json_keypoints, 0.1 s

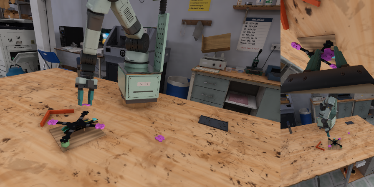R 312 174 858, 11 32 -94, -88 -40 -24, 40. Camera 286 953 1220, -29 -88 -37, -96 29 7
{"arm": {"points": [297.9, 135.4, 971.0, 338.4, 185.7, 865.5, 284.9, 161.7, 850.8]}}

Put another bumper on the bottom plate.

{"arm": {"points": [300.0, 133.1, 958.0, 336.2, 181.5, 851.3, 291.4, 161.4, 839.0]}}
